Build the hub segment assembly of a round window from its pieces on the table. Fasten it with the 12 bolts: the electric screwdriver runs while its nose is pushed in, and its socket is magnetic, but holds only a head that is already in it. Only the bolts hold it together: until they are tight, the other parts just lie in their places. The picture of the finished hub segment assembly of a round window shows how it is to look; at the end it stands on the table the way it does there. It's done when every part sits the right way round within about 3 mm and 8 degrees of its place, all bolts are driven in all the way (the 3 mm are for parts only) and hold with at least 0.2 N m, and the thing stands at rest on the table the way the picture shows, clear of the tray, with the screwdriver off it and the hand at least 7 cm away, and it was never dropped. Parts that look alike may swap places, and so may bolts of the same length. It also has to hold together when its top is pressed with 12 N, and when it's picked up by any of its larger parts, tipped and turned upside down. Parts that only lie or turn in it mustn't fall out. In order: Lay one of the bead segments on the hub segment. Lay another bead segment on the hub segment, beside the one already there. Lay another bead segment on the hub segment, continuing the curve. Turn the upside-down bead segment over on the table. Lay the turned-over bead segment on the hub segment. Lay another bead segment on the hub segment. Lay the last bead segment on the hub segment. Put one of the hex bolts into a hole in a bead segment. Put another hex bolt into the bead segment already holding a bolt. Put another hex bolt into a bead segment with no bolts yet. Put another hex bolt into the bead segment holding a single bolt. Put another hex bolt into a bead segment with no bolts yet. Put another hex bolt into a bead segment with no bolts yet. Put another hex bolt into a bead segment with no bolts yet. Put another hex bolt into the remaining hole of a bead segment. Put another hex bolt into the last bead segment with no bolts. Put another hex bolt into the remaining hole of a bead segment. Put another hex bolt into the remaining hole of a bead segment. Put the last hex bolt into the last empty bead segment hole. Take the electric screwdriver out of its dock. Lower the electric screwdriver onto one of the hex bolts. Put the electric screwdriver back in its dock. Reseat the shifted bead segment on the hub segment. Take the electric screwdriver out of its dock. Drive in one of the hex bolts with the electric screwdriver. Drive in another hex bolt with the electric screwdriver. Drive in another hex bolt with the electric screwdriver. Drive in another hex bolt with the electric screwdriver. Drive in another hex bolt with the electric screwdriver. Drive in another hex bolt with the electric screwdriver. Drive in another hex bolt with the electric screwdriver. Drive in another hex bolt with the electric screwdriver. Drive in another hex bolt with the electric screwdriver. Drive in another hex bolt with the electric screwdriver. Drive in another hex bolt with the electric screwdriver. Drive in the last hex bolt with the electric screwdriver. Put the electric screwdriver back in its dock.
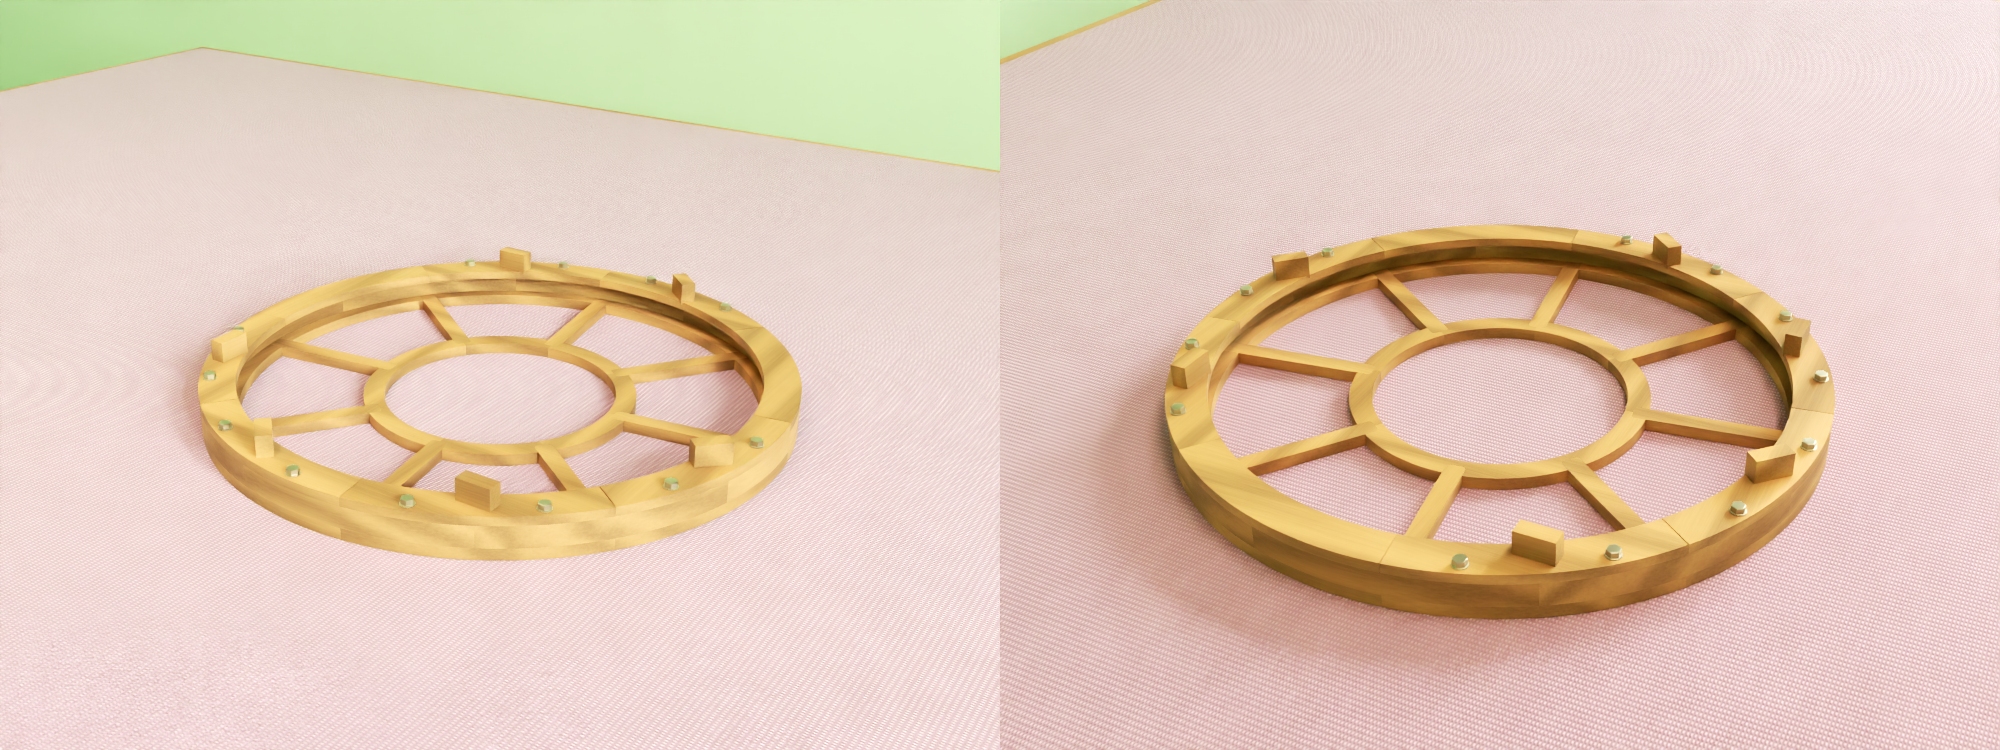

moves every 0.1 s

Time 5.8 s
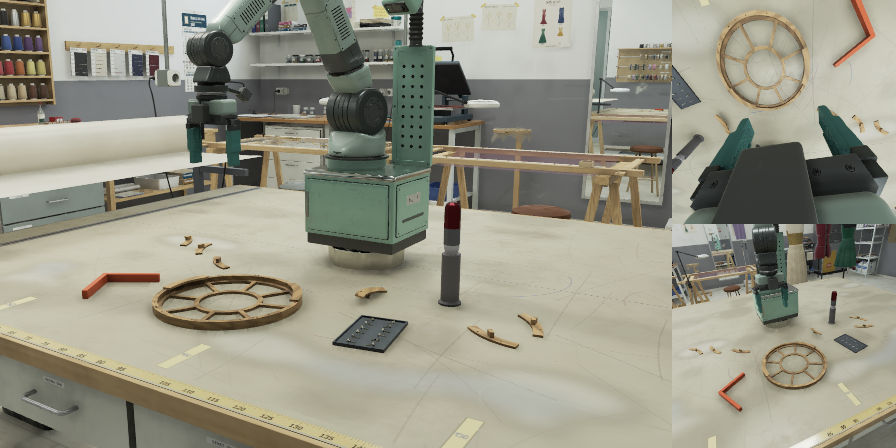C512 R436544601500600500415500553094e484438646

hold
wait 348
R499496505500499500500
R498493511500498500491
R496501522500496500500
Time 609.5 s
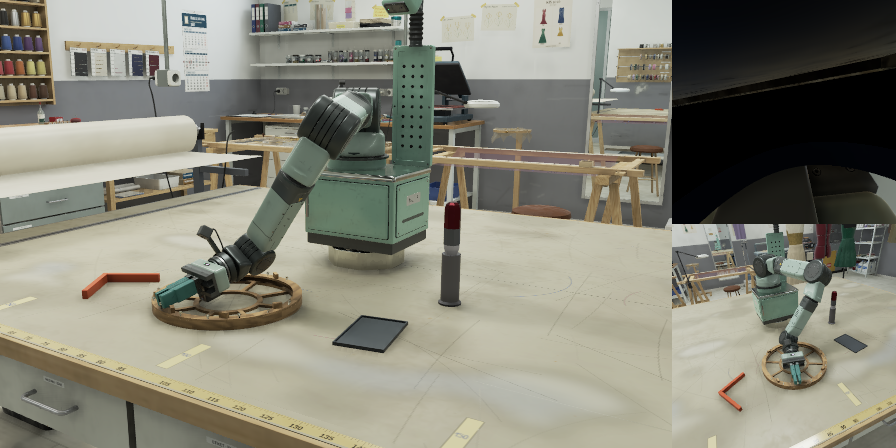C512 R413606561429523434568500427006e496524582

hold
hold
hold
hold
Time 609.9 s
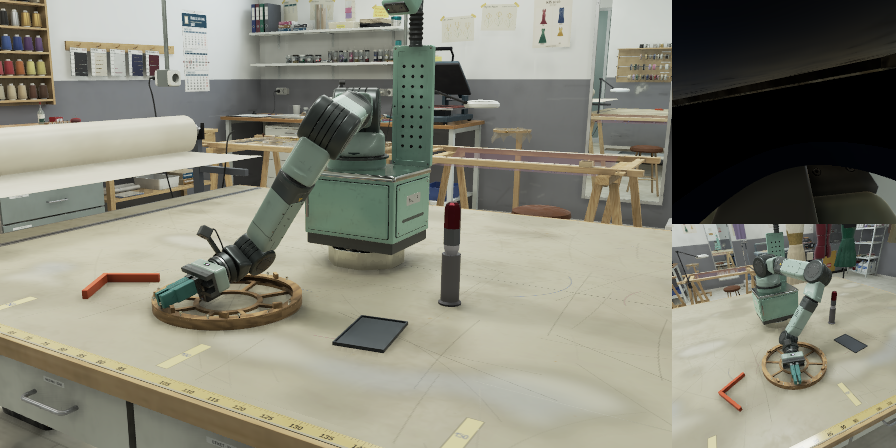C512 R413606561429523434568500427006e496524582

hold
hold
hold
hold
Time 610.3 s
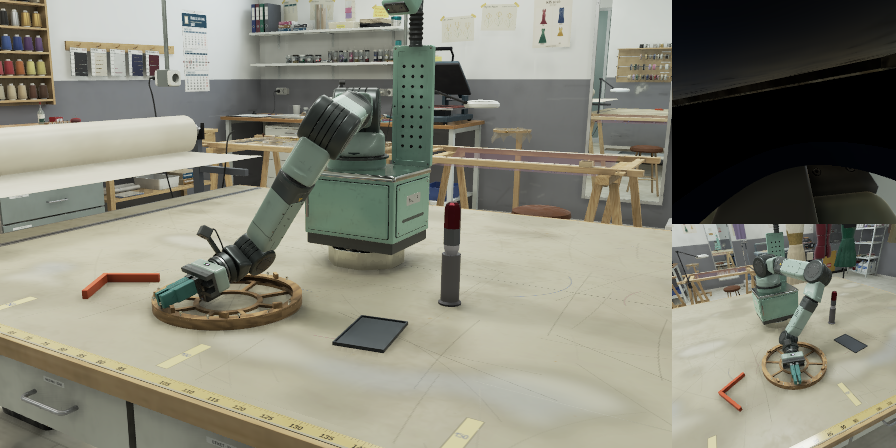C512 R413606561429523434568500427006e496524582

hold
hold
hold
hold
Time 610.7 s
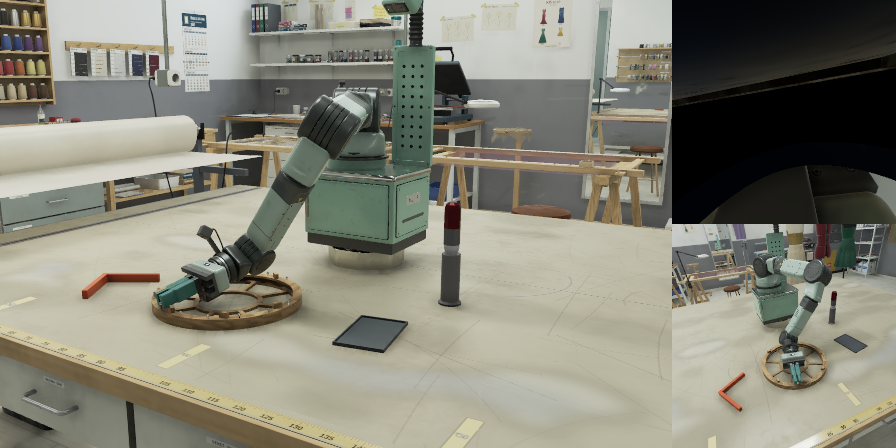C512 R413606561429523434568500427006e496524582

hold
hold
hold
hold
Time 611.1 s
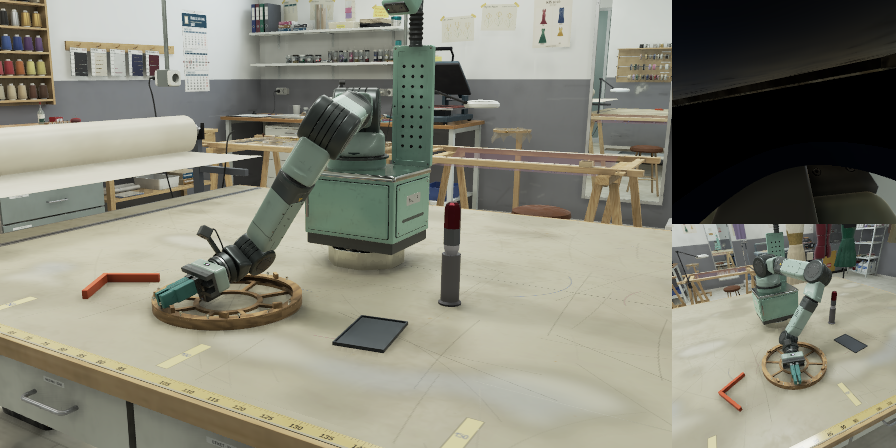C512 R413606561429523434568500427006e496524582

hold
hold
hold
hold
hold
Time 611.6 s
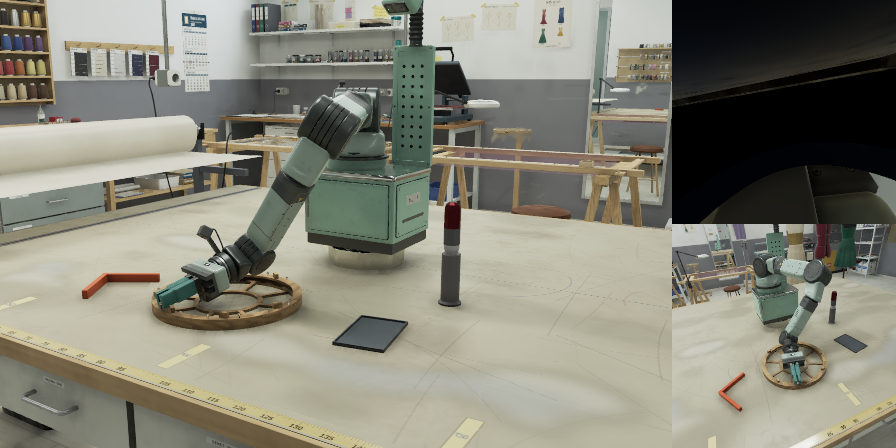C512 R413606561429523434568500427006e496524582

R500502500
R500502500500500500514
R500502500500500500505
hold
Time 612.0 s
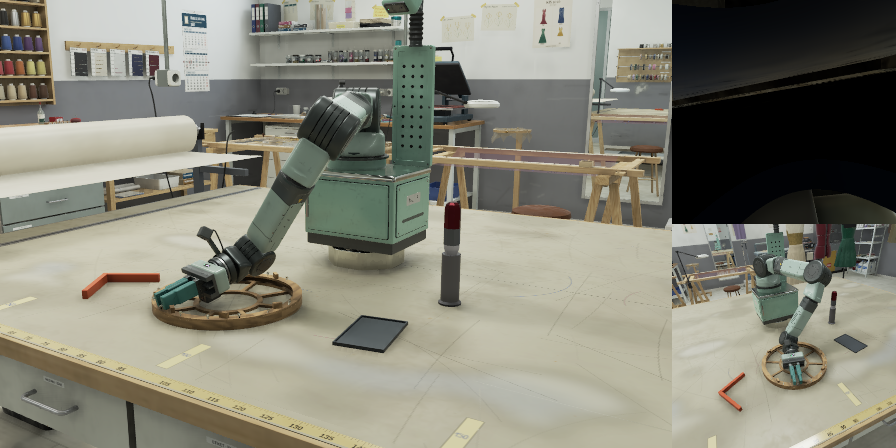C512 R413606561429523434568500427020e496524583

hold
hold
hold
hold
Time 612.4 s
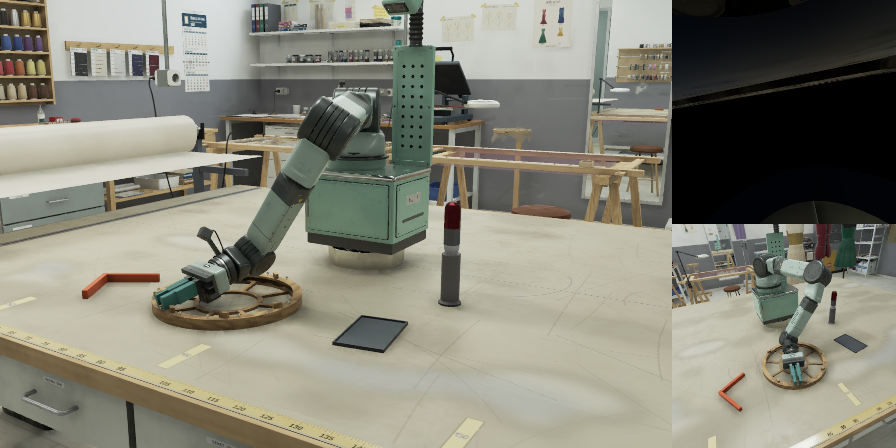C512 R414607560429523434568500427011e496524583

hold
hold
hold
hold
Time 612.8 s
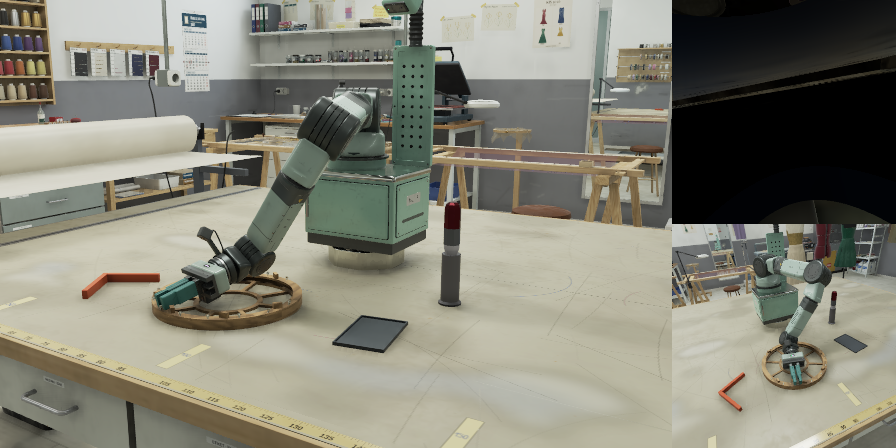C512 R413607560429523434568500427011e496524583

hold
hold
hold
hold
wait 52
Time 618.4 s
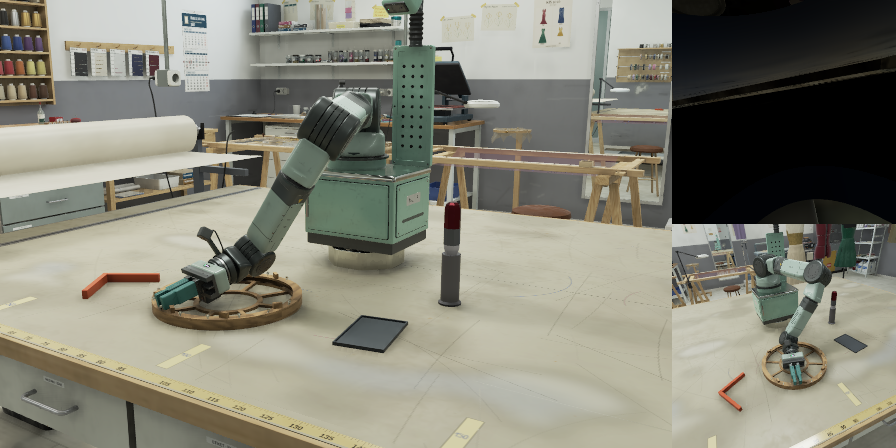C512 R413607560429523434568500427011e496524583

R501497500500501500500
R504490501501502500500
R511482501502504498500e517476497
R523476503504509495500
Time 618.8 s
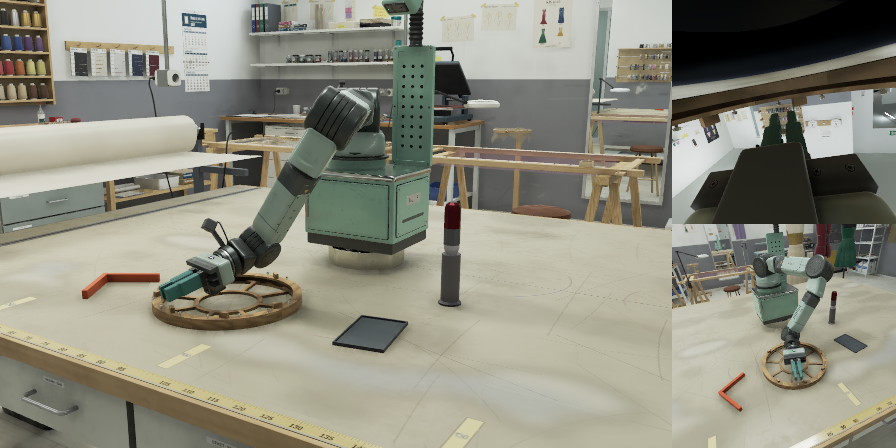C512 R417601561427526437565500424011e499519582

R534475505505513493503
R540476506506515491500
R541480507506515491508
R543482508506516490500
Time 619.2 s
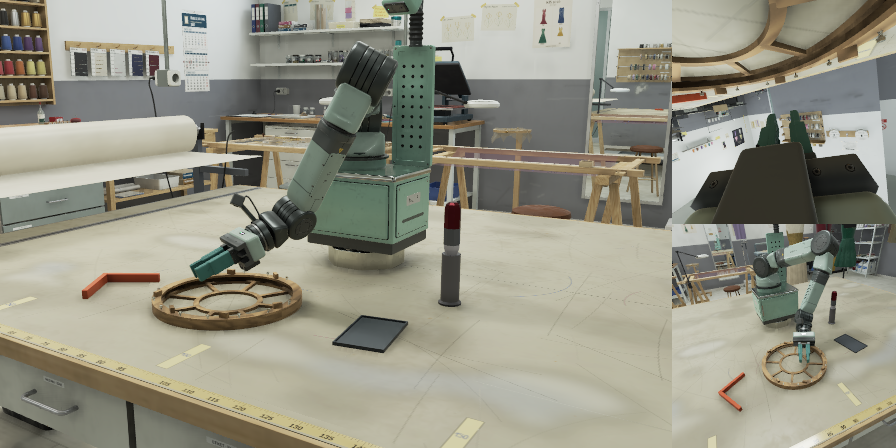C512 R433592564419539456548500412019e515498584

R545483508506516489506
R547484508505516488500e545461521
R546485508505515488506
R546485508504515488500
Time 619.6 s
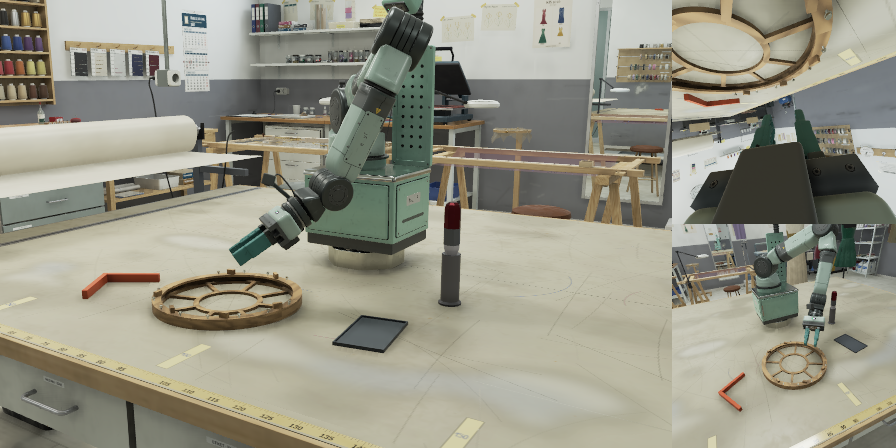C512 R452585567420555477528500404031e532482592

R545486507503514488506e525469524
R550485506502514487500
R552485507502514487506
R553484508502514486500
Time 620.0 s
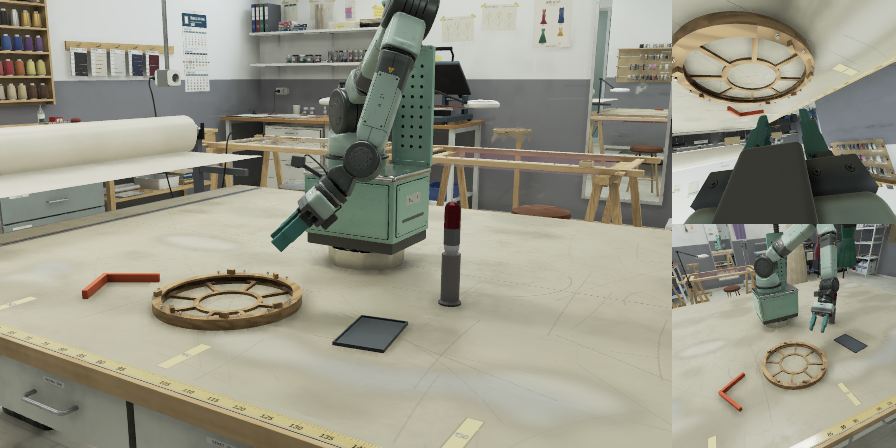C512 R473579570428569493509499400043e537467602

R552485509502514486507
R551485508501513485500
R550485508500512486504
R550485508499511486500
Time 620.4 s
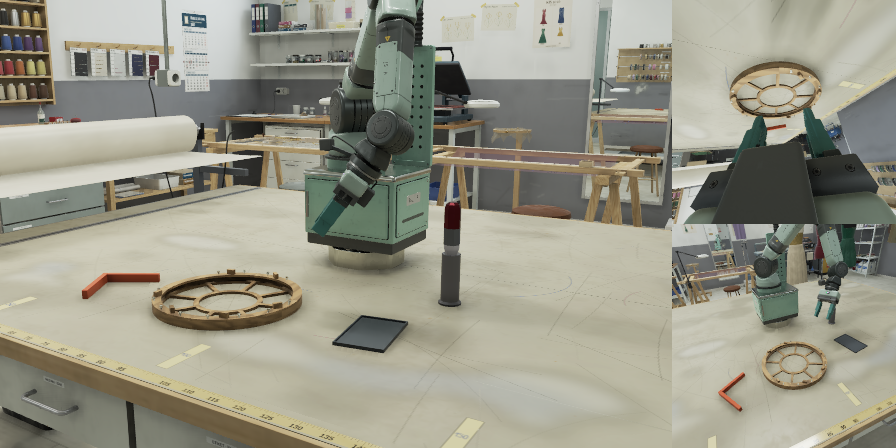C512 R494572573443582504491499400054e530455611

R550486508499511486500
R551485508499510486500
R552484508498509486500
R552485508498508486500
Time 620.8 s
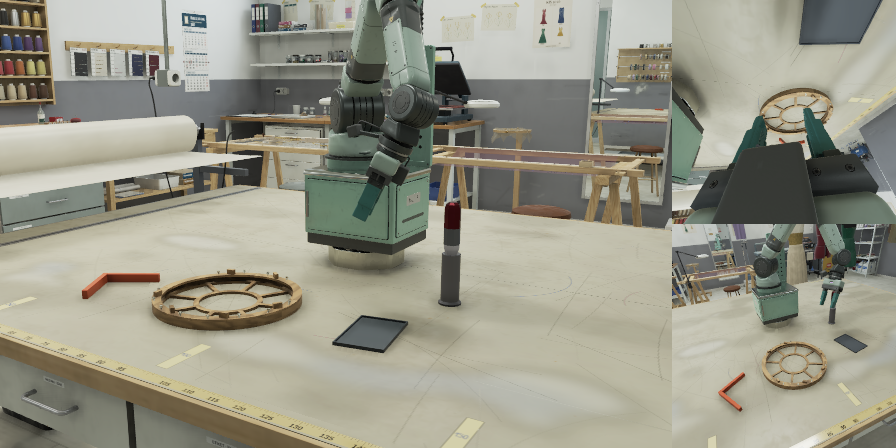C512 R515566576461592508478499402054e527448619

R553486509497508486500
R553486509497507486500
R553487510497506486500
R553487509496505486500
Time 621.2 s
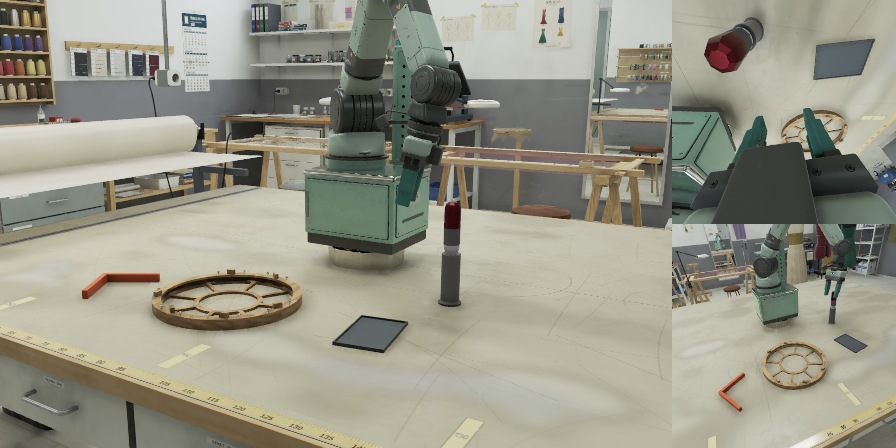C512 R537560580480598506469500405054e527443626

R551488509496504486500
R549490508496503487500
R542493506497502490500
R532498504497501492500
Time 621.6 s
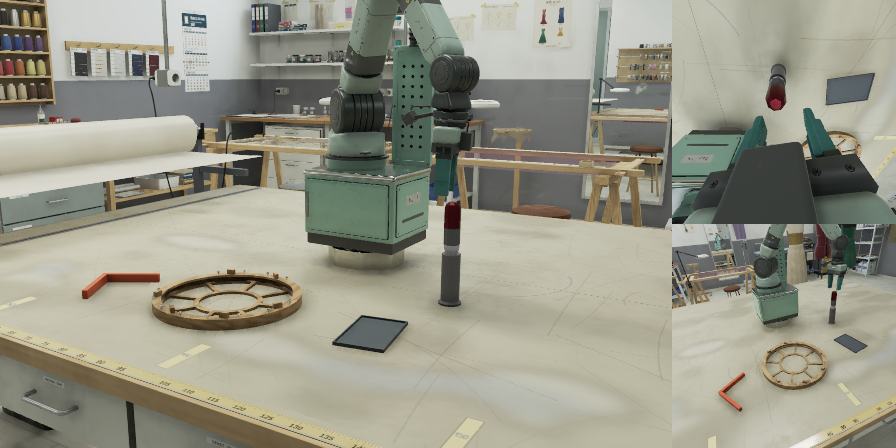C512 R556557583496600501466500406054e527440631

R519502502498500495500
R509502501500500497500
hold
hold
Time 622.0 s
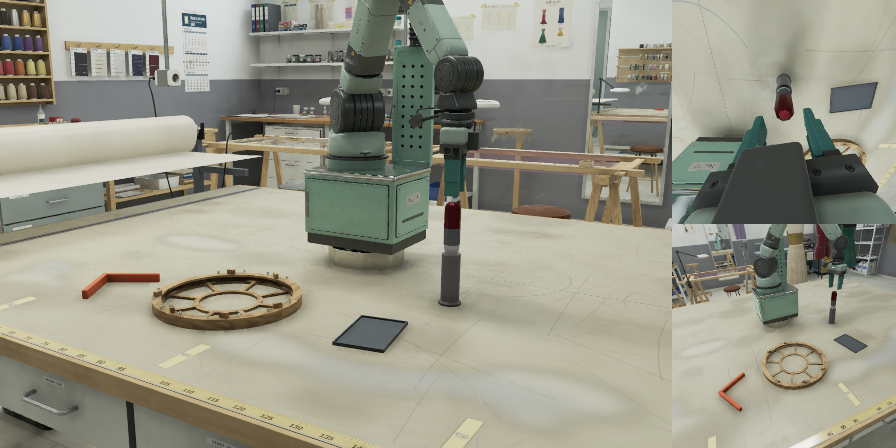C512 R560557584500600500465500406054e528440631

hold
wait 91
R500503500
R500509500
R500516501500500500503
